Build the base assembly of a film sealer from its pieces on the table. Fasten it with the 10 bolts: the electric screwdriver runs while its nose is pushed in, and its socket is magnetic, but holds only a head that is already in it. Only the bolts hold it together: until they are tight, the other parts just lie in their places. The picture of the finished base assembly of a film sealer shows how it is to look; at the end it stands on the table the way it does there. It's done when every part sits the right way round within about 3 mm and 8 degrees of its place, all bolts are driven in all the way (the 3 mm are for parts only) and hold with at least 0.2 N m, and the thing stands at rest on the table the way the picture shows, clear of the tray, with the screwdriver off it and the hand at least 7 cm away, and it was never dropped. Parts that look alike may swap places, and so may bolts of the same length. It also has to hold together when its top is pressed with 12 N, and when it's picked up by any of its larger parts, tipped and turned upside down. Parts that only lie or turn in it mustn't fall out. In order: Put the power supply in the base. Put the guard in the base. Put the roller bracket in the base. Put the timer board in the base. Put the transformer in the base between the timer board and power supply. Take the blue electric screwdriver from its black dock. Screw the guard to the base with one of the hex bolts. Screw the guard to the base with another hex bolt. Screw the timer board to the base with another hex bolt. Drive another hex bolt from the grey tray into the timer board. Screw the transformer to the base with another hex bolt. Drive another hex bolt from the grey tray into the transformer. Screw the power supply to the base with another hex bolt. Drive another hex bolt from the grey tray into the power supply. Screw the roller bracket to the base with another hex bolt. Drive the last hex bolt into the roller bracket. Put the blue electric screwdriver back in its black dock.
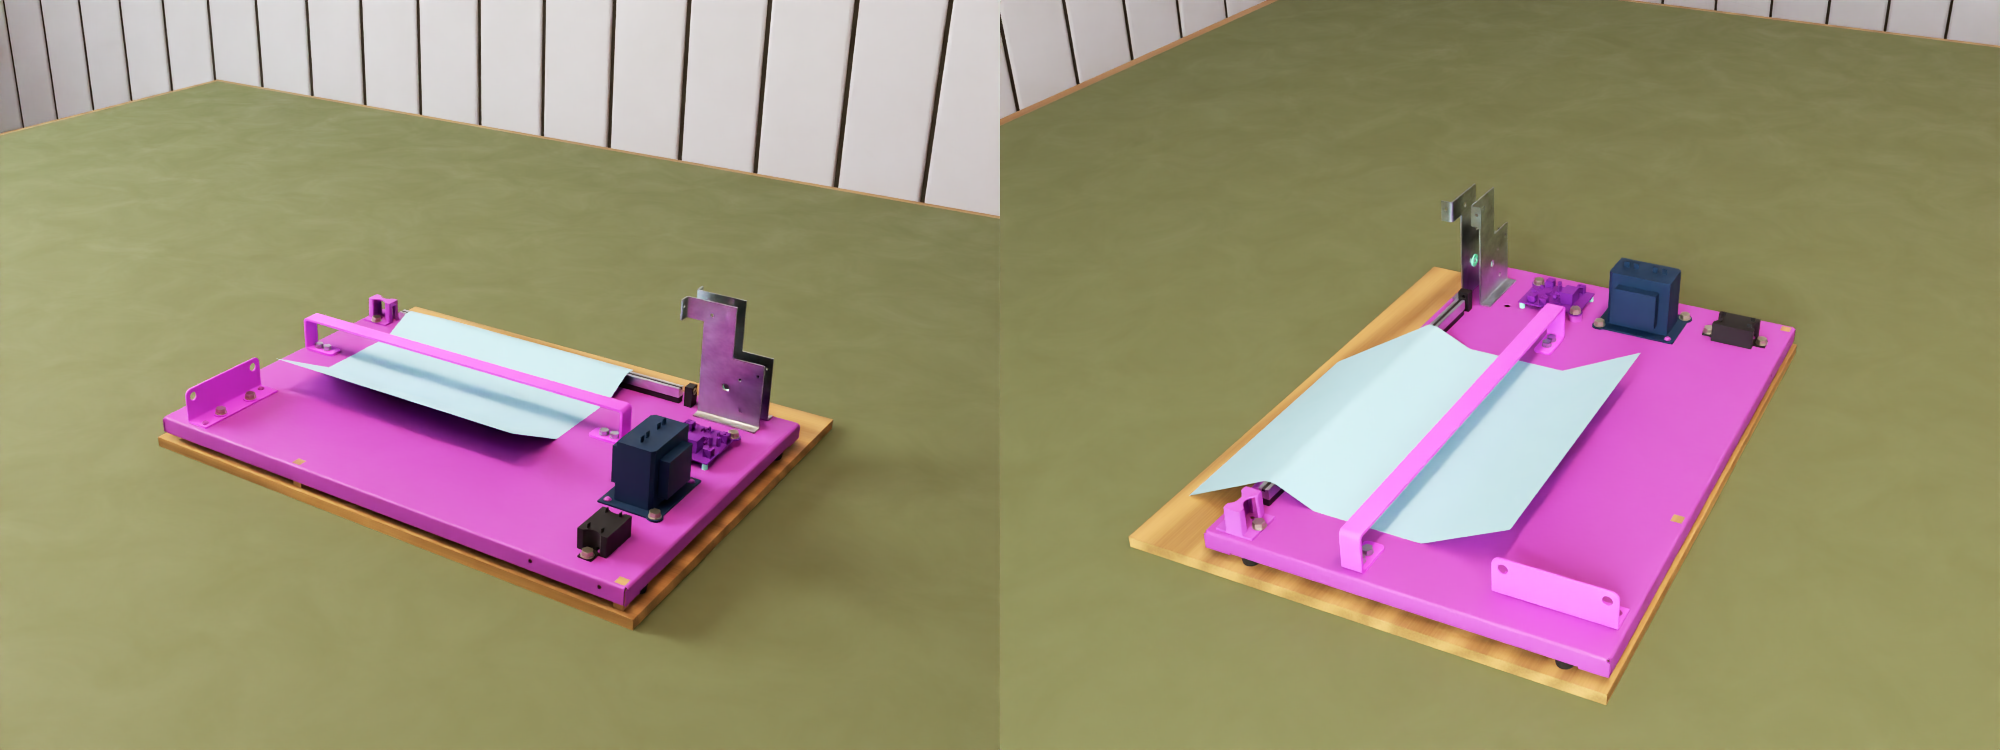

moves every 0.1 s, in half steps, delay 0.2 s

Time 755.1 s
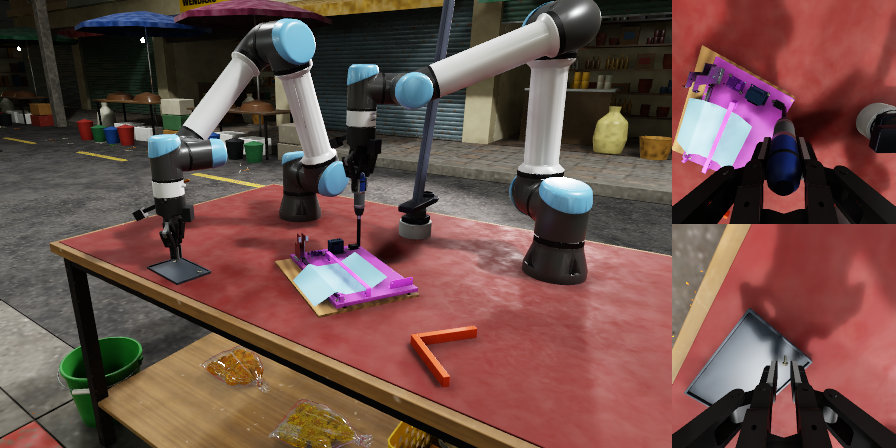C518 R395618534500600500499500600011 L516577551499600500560500580029

R498496500
R498492500
R494488501
R492488501
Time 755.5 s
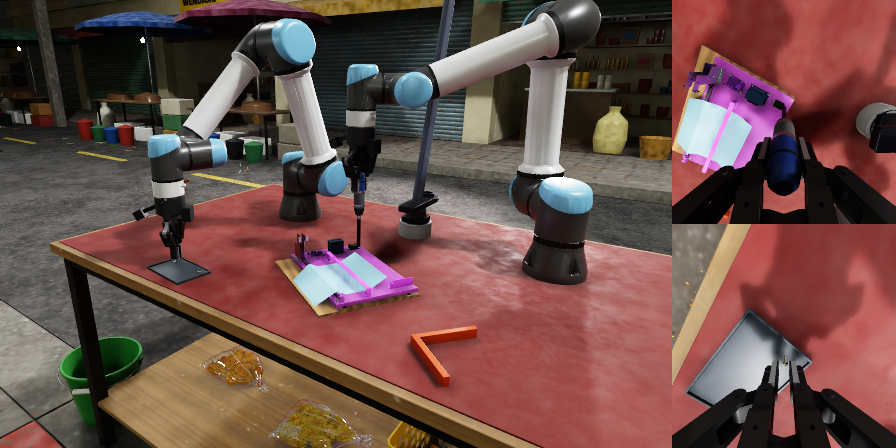C518 R395618534500600500499500600012 L516577551499600500560500580029

R492490501 L502506500
R494494501498500500500
R496496501
L502506500
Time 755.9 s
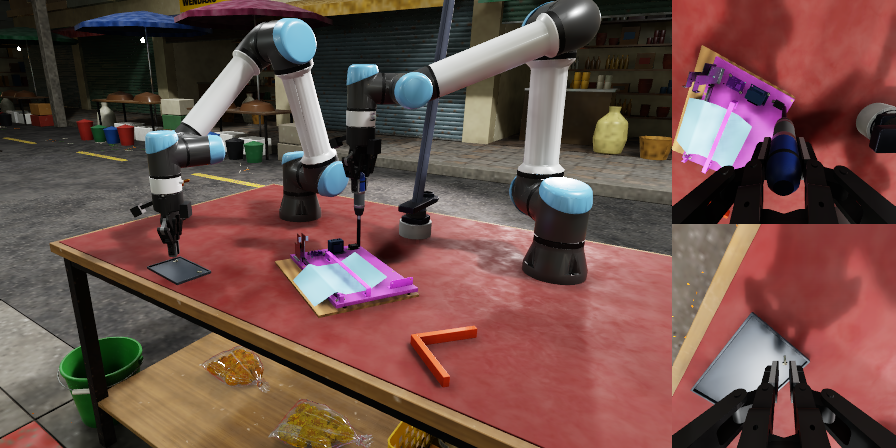C518 R393616534500600500499500600012 L516577551499600500560500580029

hold
hold
hold
hold
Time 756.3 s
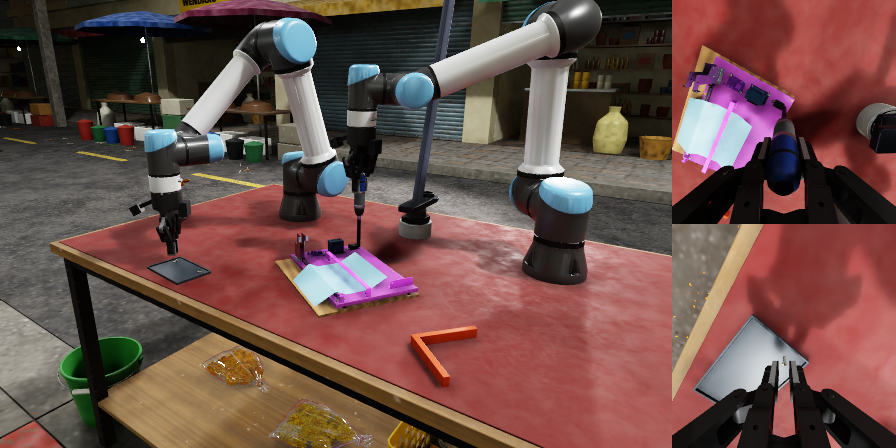C518 R393615534500600499499501600012 L516577551499600500560501580029

L500508500
hold
hold
L500506500
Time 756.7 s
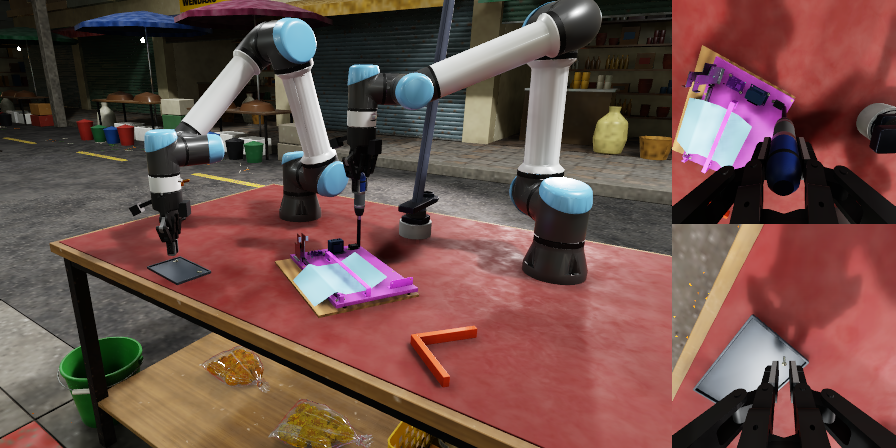C518 R393615534500600499499501600012 L516577551499600500560501580029

hold
hold
hold
hold
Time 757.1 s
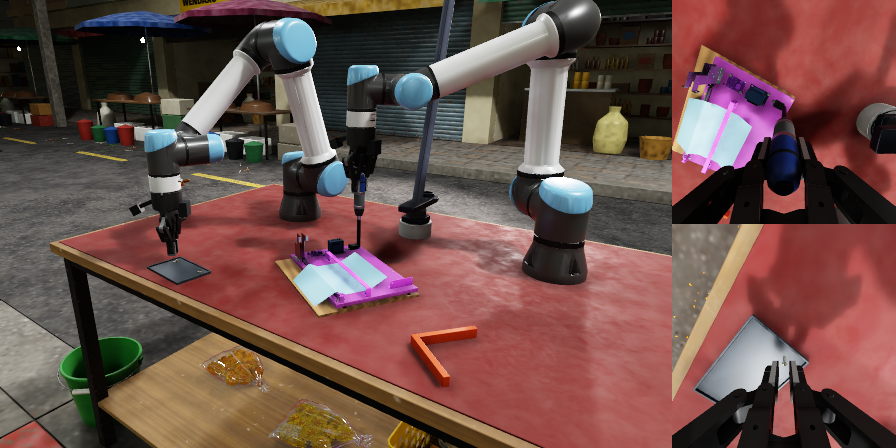C518 R393615534500600499499501600012 L516577551499600500560501580029

hold
hold
hold
L500506500
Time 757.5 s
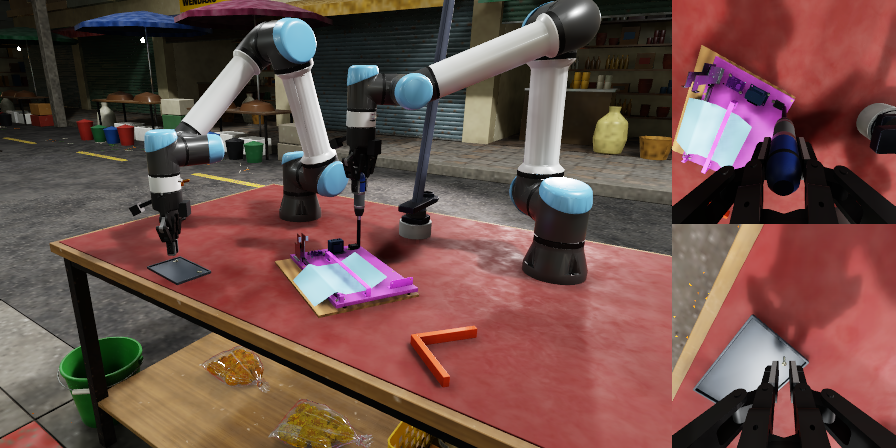C518 R393615534500600499499501600012 L516577551499600500560501580029

hold
hold
L500508500
hold
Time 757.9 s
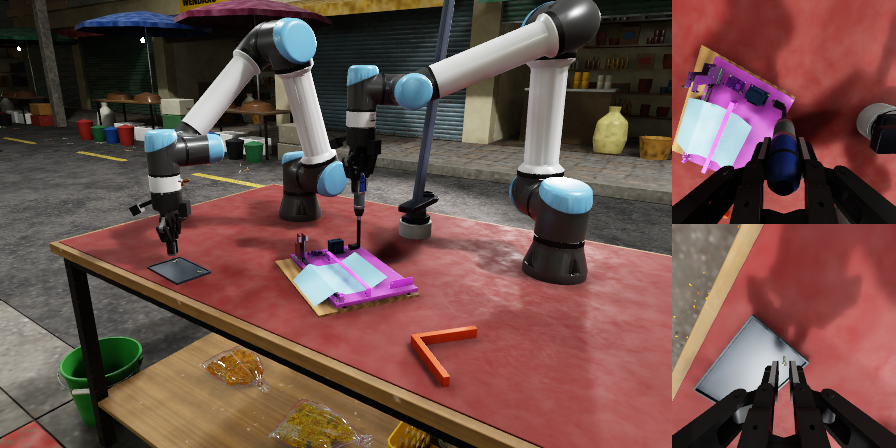C518 R393615534500600499499501600012 L516577551499600500560500580029

hold
hold
hold
hold
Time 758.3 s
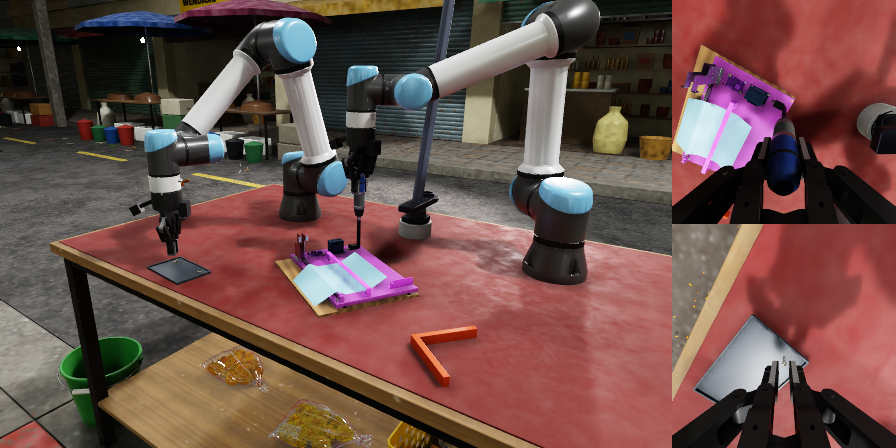C518 R393615534500600499499501600012 L516577551499600500560500580029

hold
hold
hold
hold
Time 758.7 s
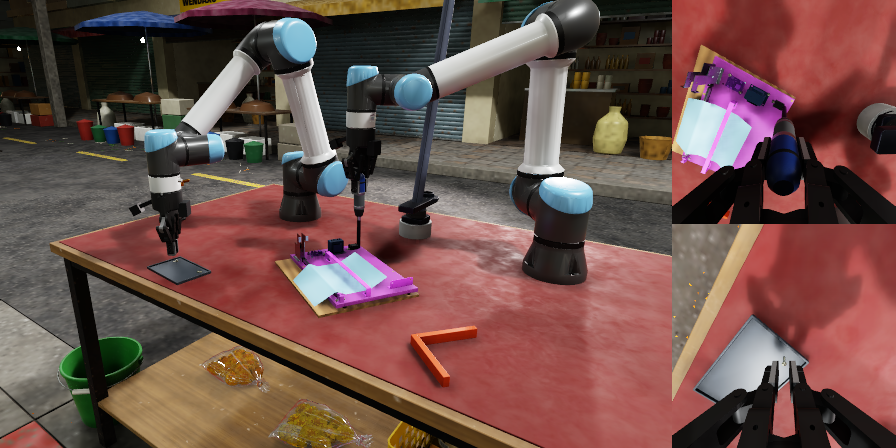C518 R393615534500600499499501600012 L516577551499600500560500580029

L502508500
hold
hold
L500506500
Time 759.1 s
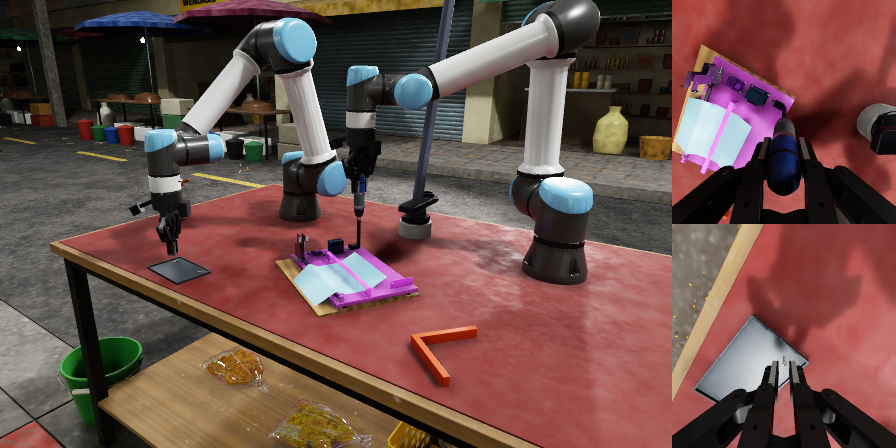C518 R393615534500600499499501600012 L516578551499600500560501580029

hold
hold
hold
hold
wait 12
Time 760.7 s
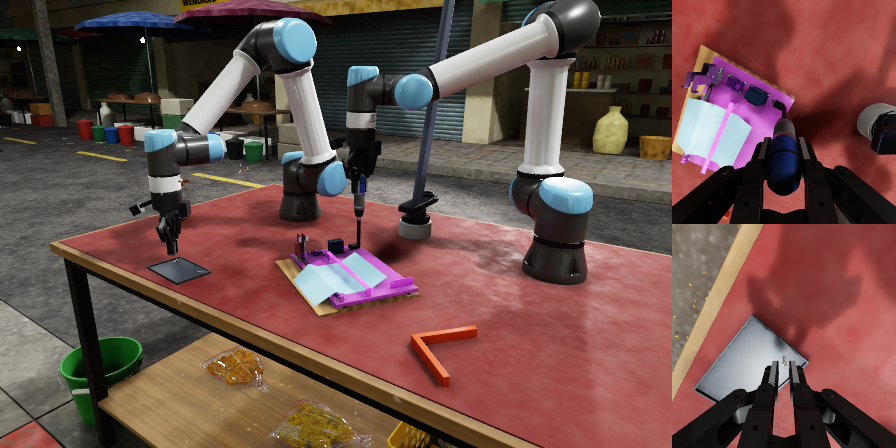C518 R393615534500600499499501600012 L516578551499600500560501580029

hold
hold
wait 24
R502502500 L500502500
R502504498 L502496498
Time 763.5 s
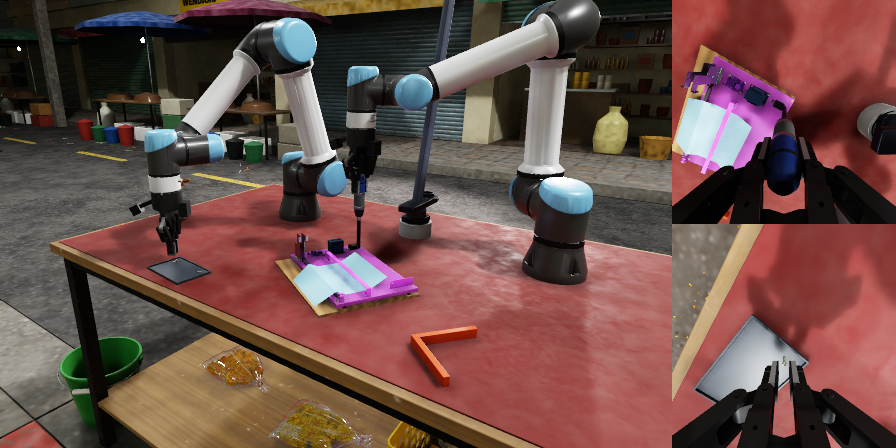C518 R393615534500600499499501600012 L516578551499600500560501580029

R502508500500502500500 L502494498500498500500
R504512501 L502494500500494500500
R506516501500502500500 L500492500500492500500
R506516501500502500500 L500490500500490500500
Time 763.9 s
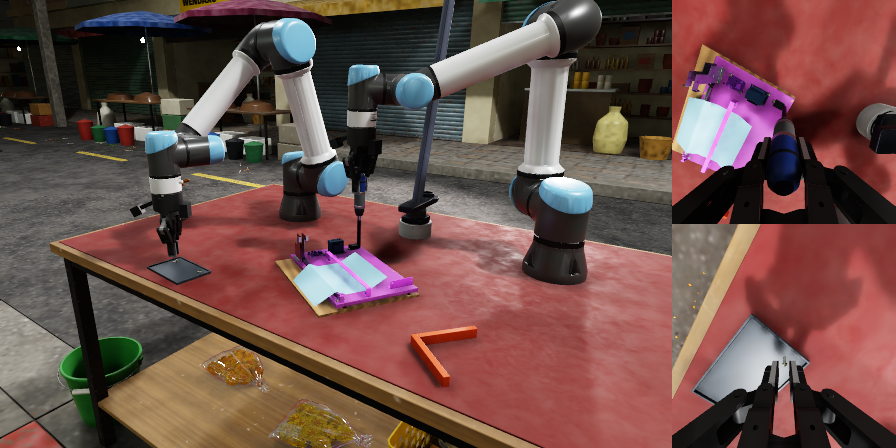C518 R393616534500600499500501600012 L516577551499600500559501581029

R504514502500502500500 L500490500500490500500
R502510502 L500488500
R500508500 L500484502
R500506500 L502480502
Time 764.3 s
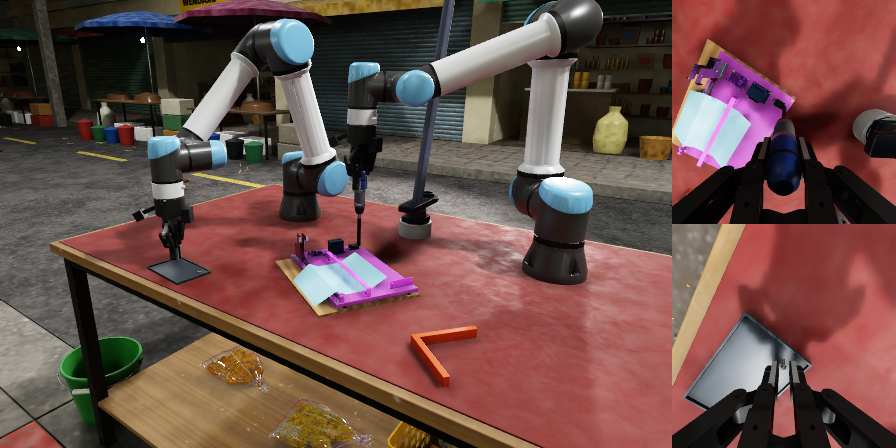C518 R394620534500600499501501600012 L516575551499600500553501585029

L502476502
R500502498 L500474500
L500476500
L500482500
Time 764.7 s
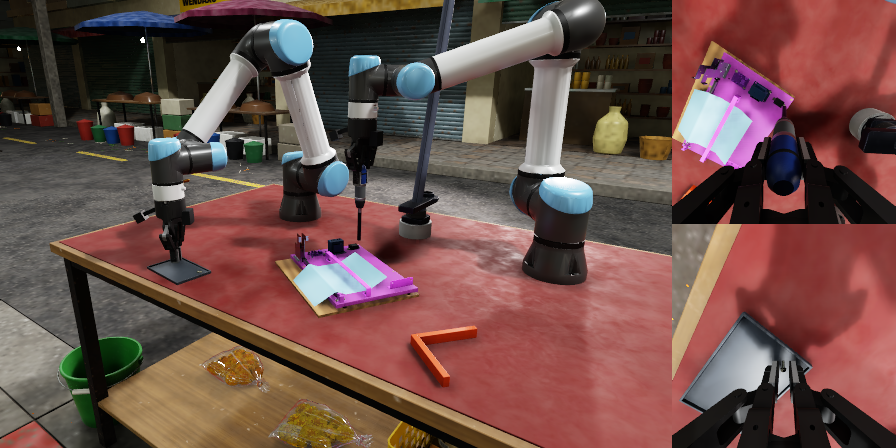C518 R394620534500600499501501600012 L517571552498600500553501585029

L498488500
L498494500
hold
hold
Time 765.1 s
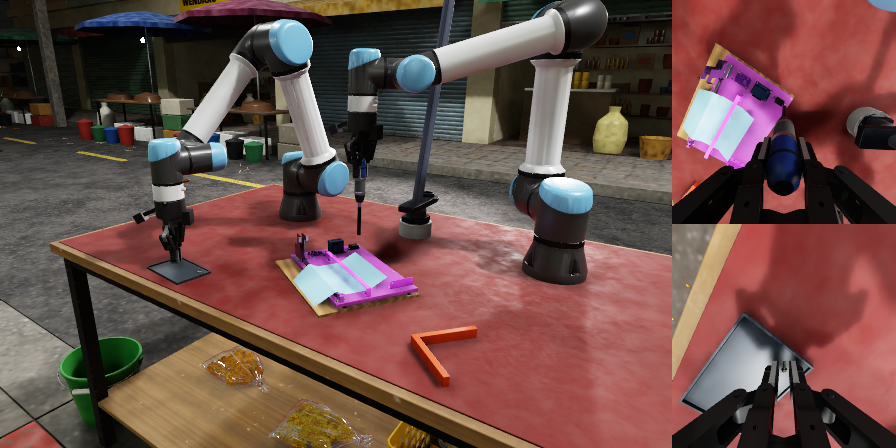C518 R394621534500600499501501600012 L516568552498600500553501585029

hold
hold
L500498500
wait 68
R500500500500500500488
hold
hold
hold
hold
